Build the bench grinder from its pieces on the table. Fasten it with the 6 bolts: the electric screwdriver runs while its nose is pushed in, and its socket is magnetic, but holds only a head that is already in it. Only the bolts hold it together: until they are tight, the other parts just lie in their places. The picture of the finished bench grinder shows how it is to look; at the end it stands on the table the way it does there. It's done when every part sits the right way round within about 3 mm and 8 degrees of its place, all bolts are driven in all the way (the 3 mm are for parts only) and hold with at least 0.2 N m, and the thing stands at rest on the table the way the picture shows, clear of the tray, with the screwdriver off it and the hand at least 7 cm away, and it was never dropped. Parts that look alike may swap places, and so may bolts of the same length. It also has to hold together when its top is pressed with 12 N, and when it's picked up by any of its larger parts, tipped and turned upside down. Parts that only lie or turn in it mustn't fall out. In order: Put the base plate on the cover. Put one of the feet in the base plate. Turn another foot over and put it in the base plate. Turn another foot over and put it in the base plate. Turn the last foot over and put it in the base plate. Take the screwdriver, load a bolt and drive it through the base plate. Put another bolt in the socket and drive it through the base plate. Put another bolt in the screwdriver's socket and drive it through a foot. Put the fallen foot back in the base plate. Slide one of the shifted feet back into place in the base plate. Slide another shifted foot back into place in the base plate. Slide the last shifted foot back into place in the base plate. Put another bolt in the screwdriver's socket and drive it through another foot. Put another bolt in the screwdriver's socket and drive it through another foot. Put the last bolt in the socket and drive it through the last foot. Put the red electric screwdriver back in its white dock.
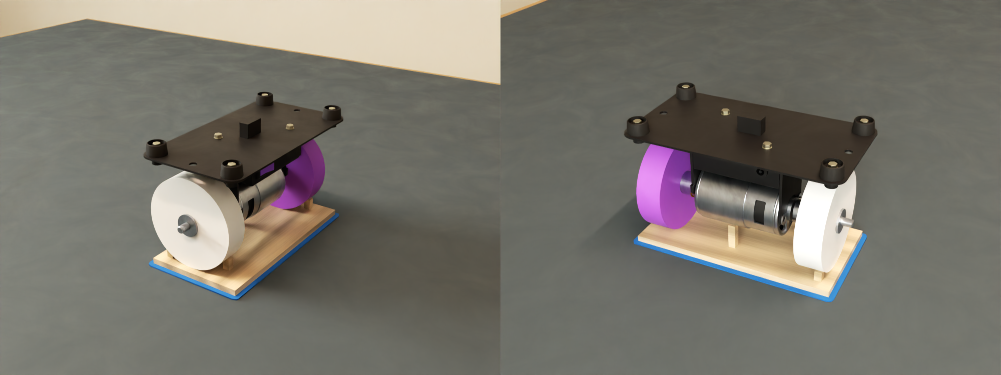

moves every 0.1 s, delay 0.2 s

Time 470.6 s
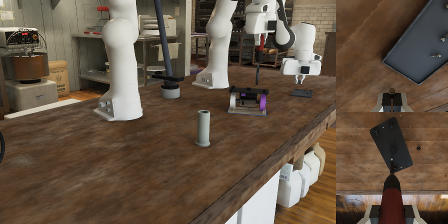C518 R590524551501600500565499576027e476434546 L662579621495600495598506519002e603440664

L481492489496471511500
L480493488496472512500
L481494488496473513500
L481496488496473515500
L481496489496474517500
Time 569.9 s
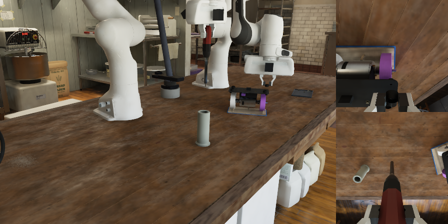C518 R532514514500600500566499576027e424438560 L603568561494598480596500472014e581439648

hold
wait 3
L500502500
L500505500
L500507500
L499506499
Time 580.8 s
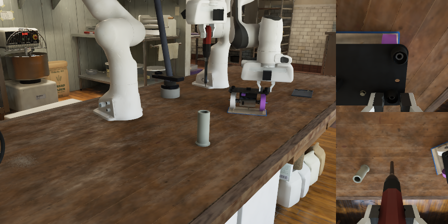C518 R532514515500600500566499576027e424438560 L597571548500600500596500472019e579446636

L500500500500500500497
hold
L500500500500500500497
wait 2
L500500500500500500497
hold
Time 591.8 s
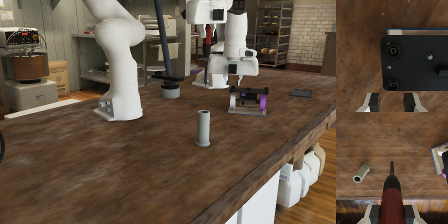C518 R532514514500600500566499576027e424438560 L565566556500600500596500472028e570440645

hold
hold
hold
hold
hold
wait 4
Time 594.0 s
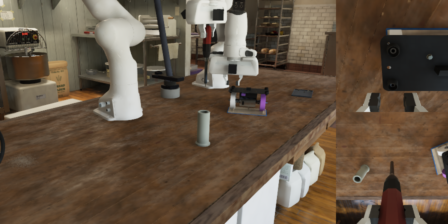C518 R532514514500600500566499576027e424438560 L565566556500600500596500472028e570440645

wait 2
L500501500
L501504500
L501508500
L501510500
L500510500
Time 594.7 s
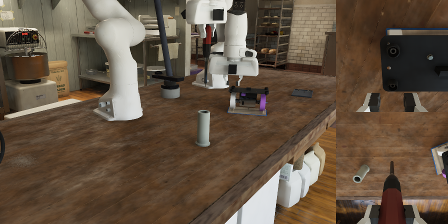C518 R532514515500600500566499576027e424438560 L565567556500600500596500472028e570440644

L500508499
L500505499e496502496
hold
hold
hold
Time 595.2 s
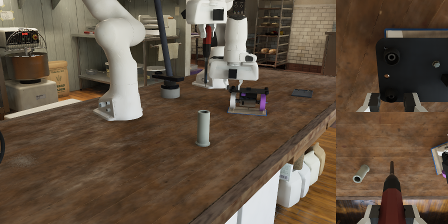C518 R532514515500600500566499576027e424438560 L565571556500600500596500472028e570442641

L500500500500500500497
hold
hold
L500500500500500500497
hold
L500500500500500500497
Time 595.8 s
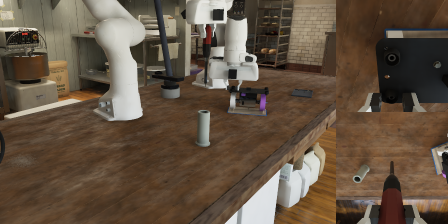C518 R532514515500600500566499576027e424438560 L565571556500600500596500472025e570442641

hold
L500500500500500500497
hold
L500500500500500500497
hold
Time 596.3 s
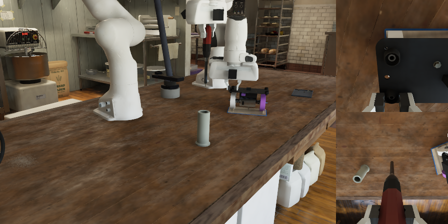C518 R532514515500600500566499576027e424438560 L565571556500600500596500472017e570442641

L500500500500500500497
hold
L500500500500500500497
hold
L500500500500500500497
hold
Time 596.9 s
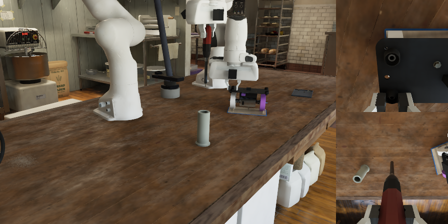C518 R532514515500600500566499576027e424438560 L565571556500600500596500472014e570442641

hold
hold
hold
hold
hold
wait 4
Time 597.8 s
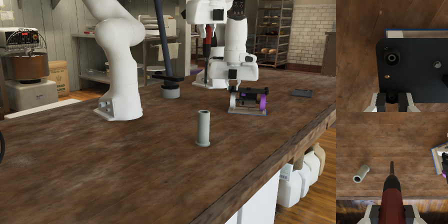C518 R532514515500600500566499576027e424438560 L565571556500600500596500472014e570442641

hold
hold
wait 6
L500499499
L499498499
L498498499
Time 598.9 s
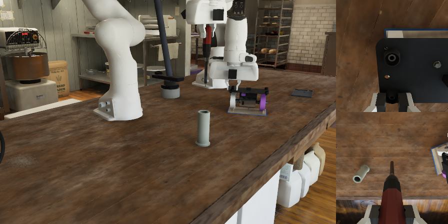C518 R532514515500600500566499576027e424438560 L565571556500600500596500472014e570442641

L496499498
L496500497
L497501498
L498501499
L498501499
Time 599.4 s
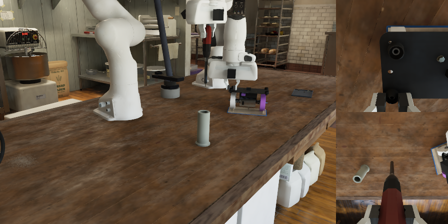C518 R532514515500600500566499576027e424438560 L564571555500600500596500472014e569442641

hold
L500501499
hold
L500500500500500500514
hold
hold
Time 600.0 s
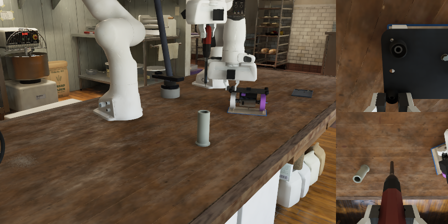C518 R532514515500600500566499576027e424438560 L563571554500600500596500472014e569442640

hold
hold
hold
hold
hold
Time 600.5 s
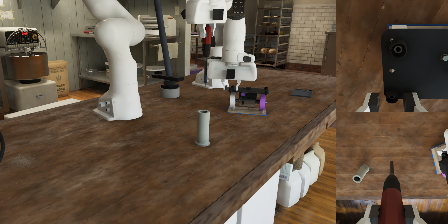C518 R532514515500600500566499576027e424438560 L563571554500600500596500472028e569442640

hold
hold
hold
hold
hold
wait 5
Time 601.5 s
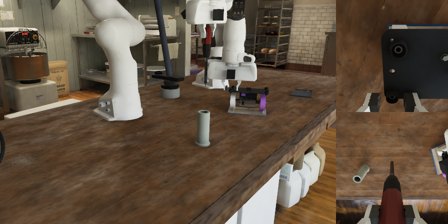C518 R532514515500600500566499576027e424438560 L563571554500600500596500472028e569442640

hold
hold
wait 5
L500497500
L501493500
L501485502
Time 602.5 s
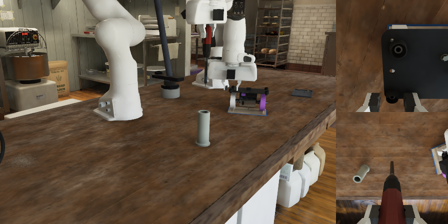C518 R532514515500600500566499576027e424438560 L563571554500600500596500472028e569442640

L502477506
L507477516
L513484529
L514497532
L510508526
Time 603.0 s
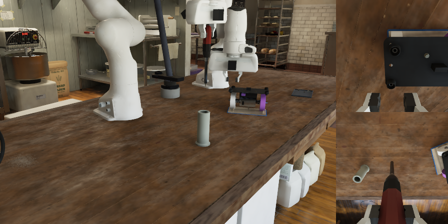C518 R532514514500600501566499576027e424438560 L566562559500600500596500472028e570438648

L505514515
L502512506
L501507501
L500503500
hold
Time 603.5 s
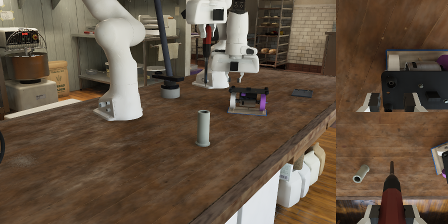C518 R532514515500600500565499576027e424438560 L569566569500600500596500472028e571436653

hold
hold
hold
hold
hold
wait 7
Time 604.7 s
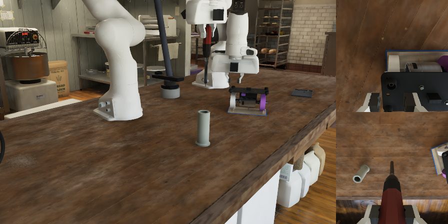C518 R532514515500600500566499576027e424438560 L569566568500600500596500472028e571436653

hold
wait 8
L500503500
L500506501
L500509501
L500509501
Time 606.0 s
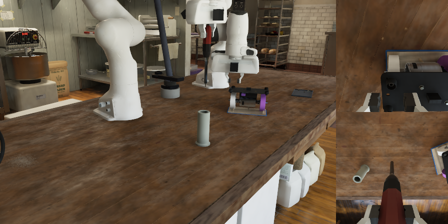C518 R532514515500600500566499576027e424438560 L569567568500600500596500472028e571436653

L500509501
L500507500
hold
hold
L500500500500500500497
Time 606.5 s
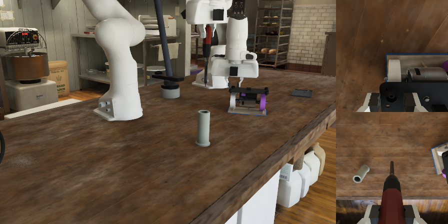C518 R532514515500600500566499576027e424438560 L569571569500600500596500472028e571438649

hold
L499500500500500500497
hold
L500500500500500500497
hold
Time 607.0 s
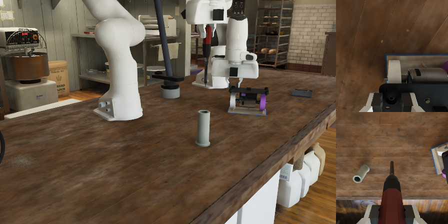C518 R532514515500600500566499576027e424438560 L569572569500600500596500472023e571438649

L500500500500500500497
hold
L500500500500500500497
hold
L500500500500500500497
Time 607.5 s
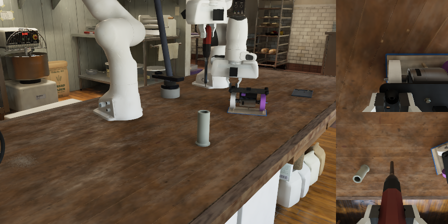C518 R532514515500600500566499576027e424438560 L569572569500600500596500472017e571438649

hold
L500500500500500500497
hold
hold
hold
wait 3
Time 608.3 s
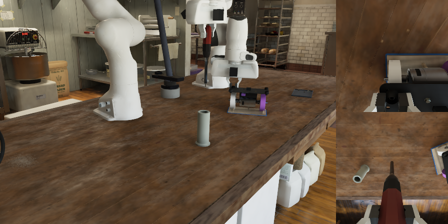C518 R532514515500600500566499576027e424438560 L569572569500600500596500472014e571438649

hold
hold
hold
hold
hold
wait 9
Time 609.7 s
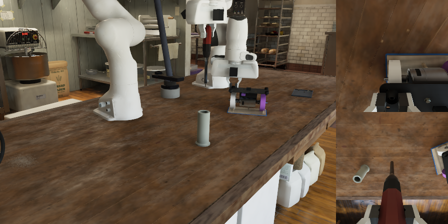C518 R532514515500600500566499576027e424438560 L569572569500600500596500472014e571438649

L500499501
L500498502
L499498502
L498499503
L498500503
L499500503
L499501503
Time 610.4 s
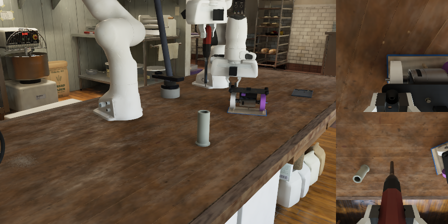C518 R532514515500600500566499576027e424438560 L569571570500600500596500472014e571437650

hold
hold
L500501500
hold
L500500500500500500513
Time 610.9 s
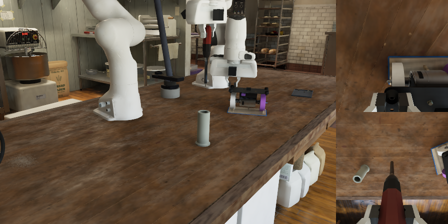C518 R532514515500600500566499576027e424438560 L568571571500600500596500472014e570437651

L500500499
hold
hold
hold
hold
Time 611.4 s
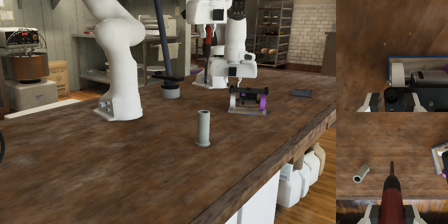C518 R532514515500600500566499576027e424438560 L568571571500600500596500472027e570437650

hold
hold
hold
hold
hold
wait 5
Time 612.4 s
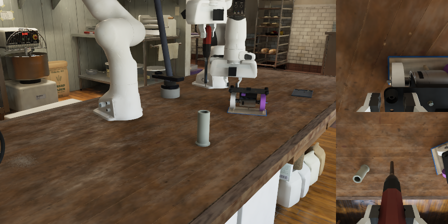C518 R532514515500600500566499576027e424438560 L568571571500600500596500472027e570437650

hold
hold
hold
hold
hold
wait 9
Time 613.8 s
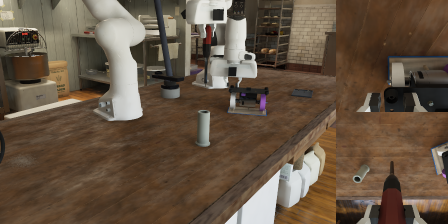C518 R532514515500600500566499576027e424438560 L568571571500600500596500472027e570437650

hold
hold
hold
hold
hold
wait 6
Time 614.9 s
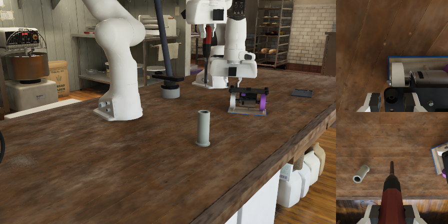C518 R532514515500600500566499576027e424438560 L568571571500600500596500472027e570437650

hold
hold
hold
hold
hold
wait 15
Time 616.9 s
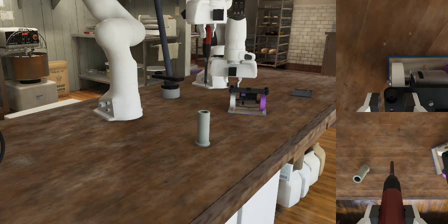C518 R532514515500600500566499576027e424438560 L568571571500600500596500472027e570437650

hold
hold
hold
hold
hold
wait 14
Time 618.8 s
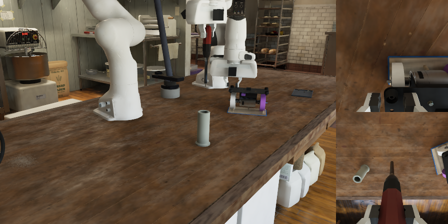C518 R532514515500600500566499576027e424438560 L568571571500600500596500472027e570437650

hold
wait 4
R501499500 L500499500
R504500502 L500495500
R509500504 L501489501500500500497
R518500508 L505480503500497500500
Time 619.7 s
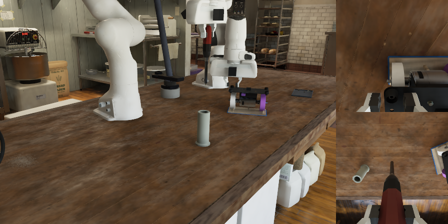C518 R533514515501600500566499576027e424438560 L568571571500600500596500472027e570437650

R527500511 L510474506500492500497
R535499515 L520476513500487500497
R541498517 L529483520501484500497
R545497520 L536490522501481500497
R546497522 L537494522500479500497
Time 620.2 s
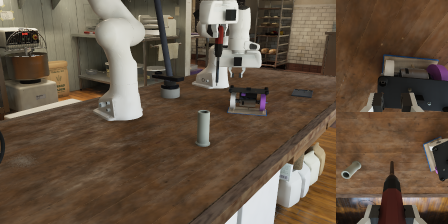C518 R546514520500600500566500575027e433434557 L574561575500600500599500485020e571433661

R546496522 L537498522500478500497
R546496520 L536499521501477500497
R546496519 L534500521501476500497
R545496520 L532501521500476500497
R545498521 L531503520500475500500
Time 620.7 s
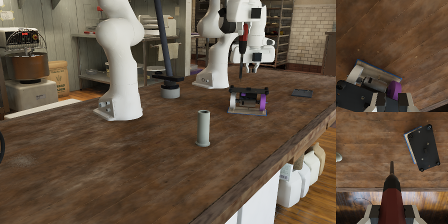C518 R570513531500600500566500575027e453431550 L594558586499600500597501526012e573431672

R545501520 L531504519501475499500
R542509519 L531504519501475499500
R537516517 L531503520500475500500
R525523512 L530504520500474500500
R513524506 L530505520500474499500
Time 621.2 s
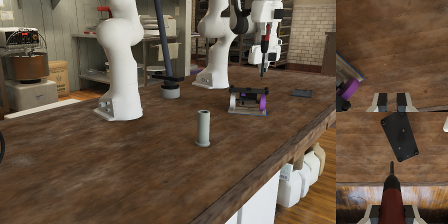C518 R595516542500600501566500575027e479435543 L612560597499600500571501570011e575431676

R505520502 L530506520501474499500
R501513501 L531505519500475500500
R500505500 L531504519500475500500
L531505520500474500500
L530506519500474500500
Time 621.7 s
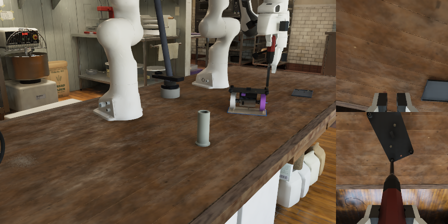C518 R599525544500600501566499576027e484437542 L627562607499600499535501594011e577431676

L530507518500474500500
L530507518501474499500
L530506519501475499500
L530507520500475500500
L530509519500475500500
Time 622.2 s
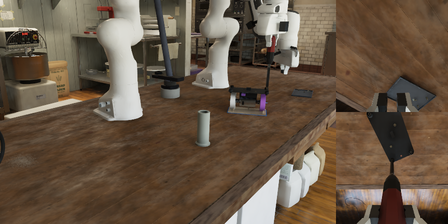C518 R599525544500600501566499576027e484437542 L643566617499600500487500599011e583432672

L530511519500475499500
L530511519500476499500
L531511521500477500500
L533512521500477500500
L533514520500478499500
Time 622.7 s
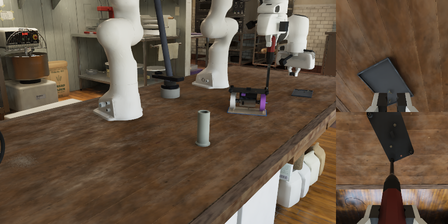C518 R599525544500600501566499576027e484437542 L659571627499600499444500583011e591435667

L533515519500479499500
L532519519500480500500e524516480
L530524519500482500500
L522527514501486499500
R500500500 L514527509501490499500
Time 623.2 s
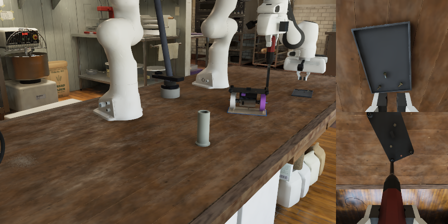C518 R599525544500600501566499576027e484437542 L677579638499600499416500554011e603441659

L506522503500495499500
L501516502
L500508499
L499503500500500500500
L500500500
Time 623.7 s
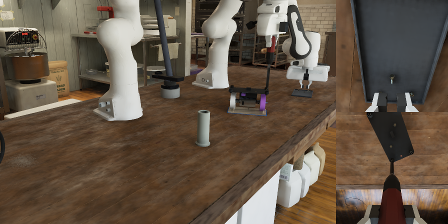C518 R599525544500600501566499576027e484437542 L682591641500600499410500543011e613449652

hold
hold
hold
hold
hold
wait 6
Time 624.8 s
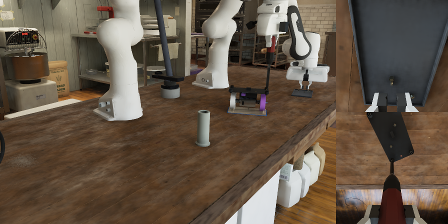C518 R599525544500600501566499576027e484437542 L682591641500600499410501543011e614450652

hold
hold
hold
hold
hold
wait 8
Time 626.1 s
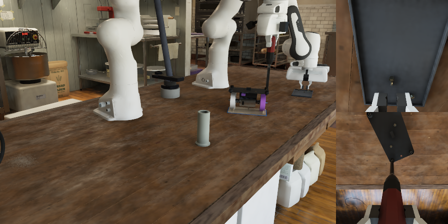C518 R599525544500600501566499576027e484437542 L682591641500600499410501543011e614450652

hold
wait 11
R500500500 L500501499
R501502499 L500504499
R501504499 L500507499
R501504500 L500508499
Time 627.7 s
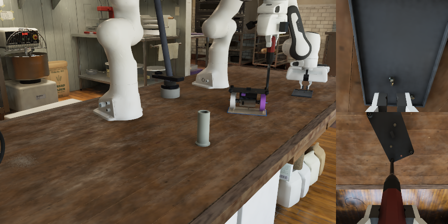C518 R599525544500600501566499576027e484437542 L682591641500600499410501543011e614450652

R500502500 L500507498
R500501500 L500506499
L500504500
R500500500
R500500500 L500500500
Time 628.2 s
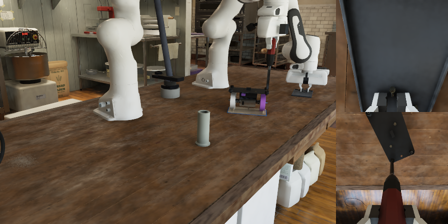C518 R599527544500600501566499576027e485437542 L682595640500600499410500543011e616452651

R500501500
L500501500500500500497
R500502501 L500501500500500500506
L500500500
L501500500500500500497
L500500500
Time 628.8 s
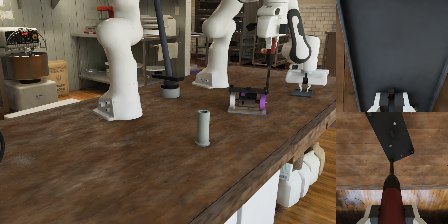C518 R599527544500600500566500575027e485437542 L682595641500600499410500543007e616453651

hold
hold
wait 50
L500499500
L500494500
R501501501 L499487499
